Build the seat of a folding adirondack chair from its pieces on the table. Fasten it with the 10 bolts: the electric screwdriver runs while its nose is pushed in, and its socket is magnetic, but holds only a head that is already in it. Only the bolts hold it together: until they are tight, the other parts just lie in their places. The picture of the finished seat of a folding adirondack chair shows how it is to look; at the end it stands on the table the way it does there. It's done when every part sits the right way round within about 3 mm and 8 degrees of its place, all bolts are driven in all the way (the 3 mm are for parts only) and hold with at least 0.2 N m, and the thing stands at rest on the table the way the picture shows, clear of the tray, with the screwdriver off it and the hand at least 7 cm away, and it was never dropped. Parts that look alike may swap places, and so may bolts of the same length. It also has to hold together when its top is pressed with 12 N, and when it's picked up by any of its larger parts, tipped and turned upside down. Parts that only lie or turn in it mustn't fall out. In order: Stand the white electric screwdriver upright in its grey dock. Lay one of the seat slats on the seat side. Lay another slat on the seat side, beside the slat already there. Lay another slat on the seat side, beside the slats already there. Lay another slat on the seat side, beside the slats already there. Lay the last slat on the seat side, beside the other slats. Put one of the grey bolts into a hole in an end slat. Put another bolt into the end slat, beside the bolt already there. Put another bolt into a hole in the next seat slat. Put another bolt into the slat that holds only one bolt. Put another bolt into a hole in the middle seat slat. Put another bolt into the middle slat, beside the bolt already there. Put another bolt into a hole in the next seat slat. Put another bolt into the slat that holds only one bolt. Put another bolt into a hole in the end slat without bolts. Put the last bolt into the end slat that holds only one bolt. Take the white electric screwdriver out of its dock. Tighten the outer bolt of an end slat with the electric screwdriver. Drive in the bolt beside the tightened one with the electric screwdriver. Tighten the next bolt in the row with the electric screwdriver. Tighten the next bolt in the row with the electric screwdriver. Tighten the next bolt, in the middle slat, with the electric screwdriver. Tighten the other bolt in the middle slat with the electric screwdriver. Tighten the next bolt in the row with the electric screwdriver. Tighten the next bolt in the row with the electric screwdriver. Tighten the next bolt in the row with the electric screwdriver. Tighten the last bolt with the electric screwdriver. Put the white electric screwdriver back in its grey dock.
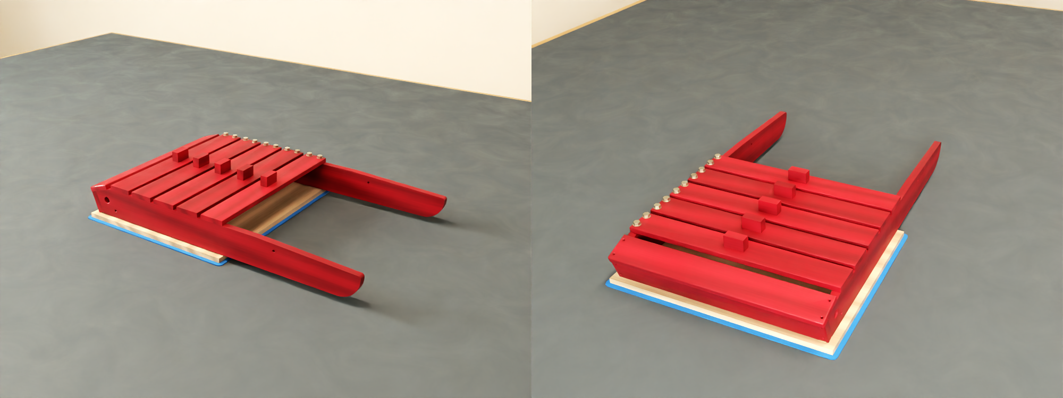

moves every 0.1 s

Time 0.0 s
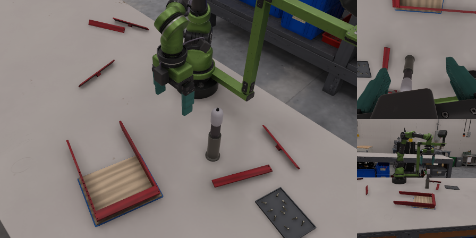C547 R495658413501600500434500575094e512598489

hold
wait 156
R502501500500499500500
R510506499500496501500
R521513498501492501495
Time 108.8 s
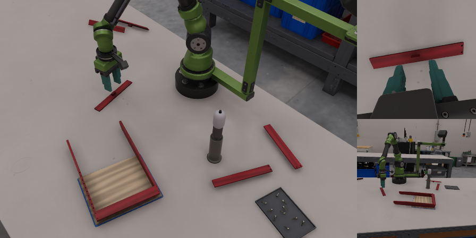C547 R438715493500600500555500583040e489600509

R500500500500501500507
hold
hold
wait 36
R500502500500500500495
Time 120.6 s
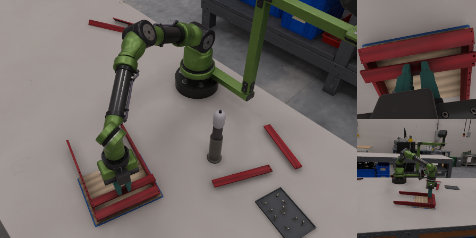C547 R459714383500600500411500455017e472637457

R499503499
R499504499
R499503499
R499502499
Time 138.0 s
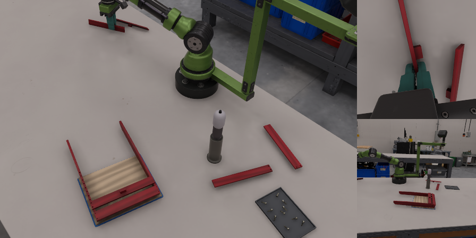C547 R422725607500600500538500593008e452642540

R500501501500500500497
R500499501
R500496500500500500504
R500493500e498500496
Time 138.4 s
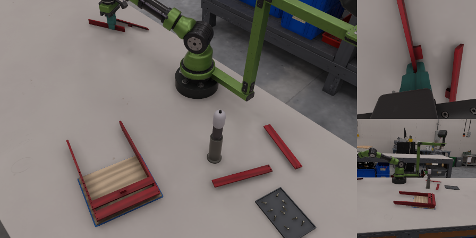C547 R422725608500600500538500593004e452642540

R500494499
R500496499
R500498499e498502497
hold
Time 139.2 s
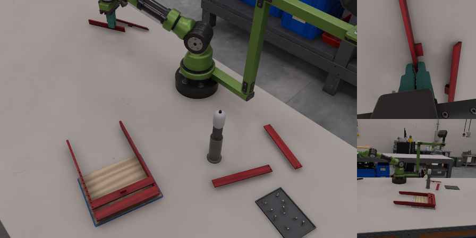C547 R422723607500600500537500593007e451643538

hold
hold
hold
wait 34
R500499500
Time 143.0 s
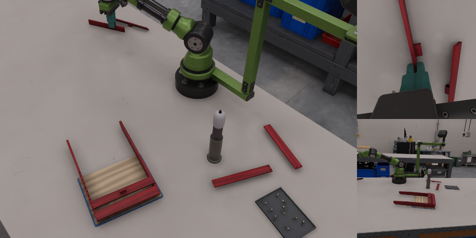C547 R422723607500600500537500593004e451643538

R499491500e499499497
R497482497500501500500e498498493
R490477483497508500500
R484476467494516501500
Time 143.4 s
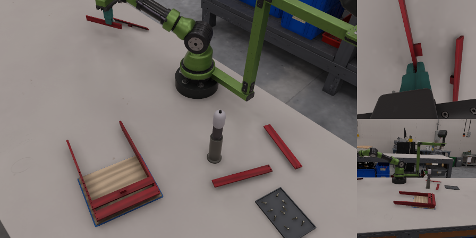C547 R419715602499600497545503589004e450641535

R481476458492520500500
R481477454491520499500
R483482452490521498500
R486487451490522498500
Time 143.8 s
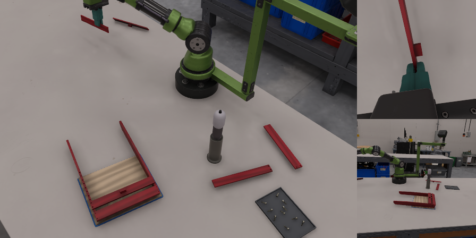C547 R412706582498599484570513570004e450636525

R487490451490522496500
R488492450489522495500
R491493449489523493500
R493494449489522492500e499499474
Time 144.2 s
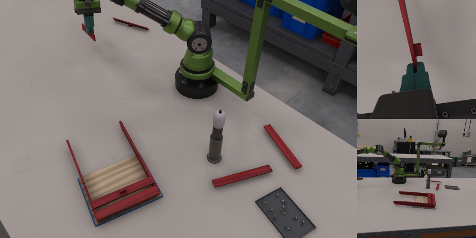C547 R407703560498595470590514540004e450633515

R496494448489522490500
R497494447489522489500
R500494446490521488500
R504495445490521486500
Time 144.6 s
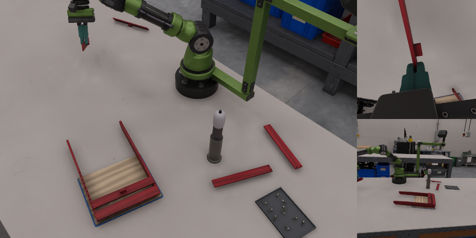C547 R407700537502590456600502507004e451632503

R507497446491521484500e504501471
R509499448491520483500
R512500449491520481500
R515500449492519479500
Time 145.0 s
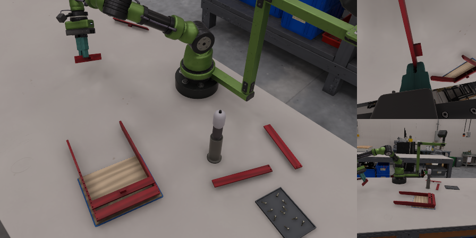C547 R411700514509581443594475478004e453632490

R518502451494518478500
R520505453494518477500e507507473
R524511455495517476500
R527518457497515475500
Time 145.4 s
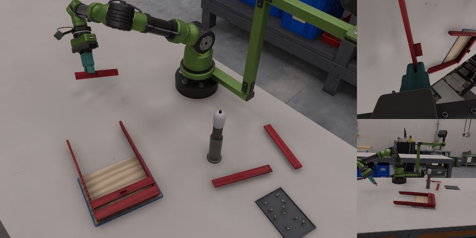C547 R420703494519572433571443459004e456635478

R528522459498513474500e506510479
R527524462499513474500e505509483
R525524467501511475500
R523524472502509477500e501514488
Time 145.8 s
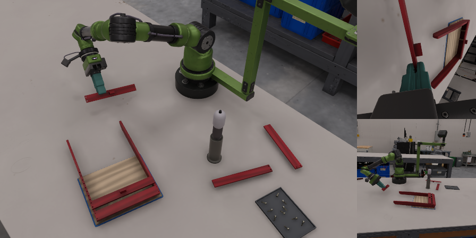C547 R431714478532561428536422450004e458640469

R515522481501506485500
R508519491500503494500
R503517497500501498500
R501516499
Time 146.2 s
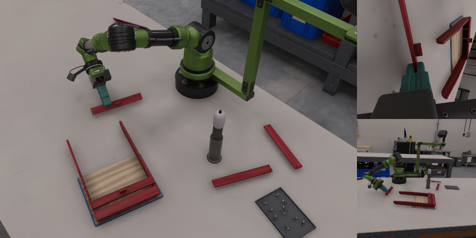C547 R435722474536558427526419448004e457646467

R500510499
hold
R500500500
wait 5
R500500500500500500515
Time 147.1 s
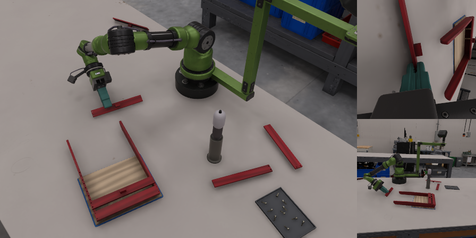C547 R435724474535558427526419448004e457648466

R500499500500500500510
hold
R500498499
hold
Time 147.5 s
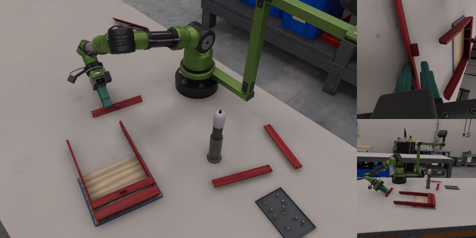C547 R435723474535558427526419448014e457647466

hold
R499500503
R496500508
R494499512
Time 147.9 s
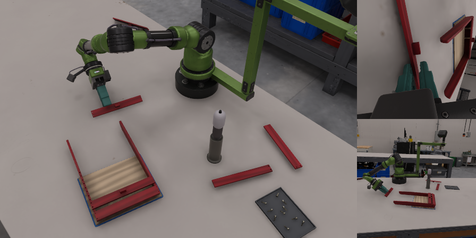C547 R434723476535558427526419448014e456647467

R495493513
R496488512499498501500
R499487508497491505500
R503490503493483510504
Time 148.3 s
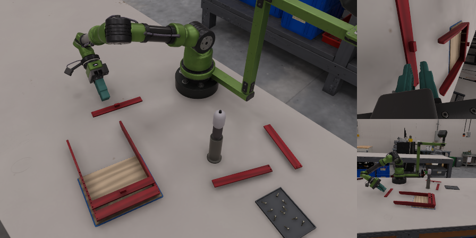C547 R433718480539558428535419453014e455643473

R504493500490476513500
R505496500488473515500
R506498499486472515500
R506498499486472515500
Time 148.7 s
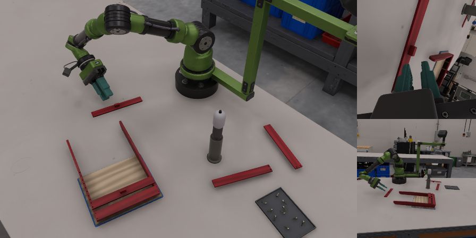C547 R435717480554555437564424489018e454638479

R505497499486473515500
R505498499485473515504
R505499499485473515500
R505499500485473515500
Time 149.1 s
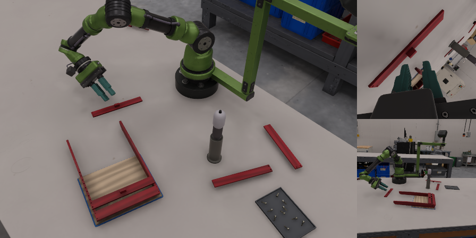C547 R437716480565557449576444533022e454634484

R505499501484473514500e503493504
R505499501484473514505
R505499500484473514500
R504499500484473514500
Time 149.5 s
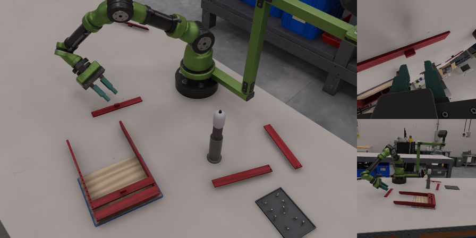C547 R440716480570560462563472573027e456630486

R504499500483473514500
R504499500484473513504
R503499501484473513500
R502499501484472513500
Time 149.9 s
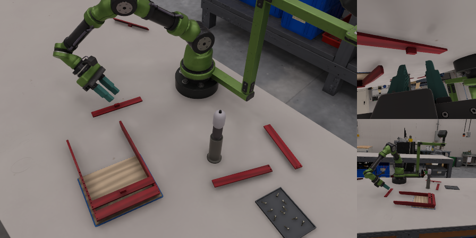C547 R441715480570567476530503595031e459625487

R503500500485472513500
R503500499485472513504
R502500500485472513500
R501500500486472512500
